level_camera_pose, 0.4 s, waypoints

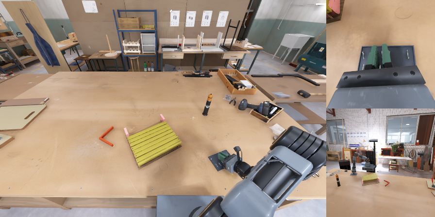R 369 715 377, -43 44 79, 88 0 48, 11. Base. Camera 1507, 0 65 76, 100 0 0
R592679344457544579588500548011 B500500500

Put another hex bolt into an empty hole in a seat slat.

R592679344458544579588501547011
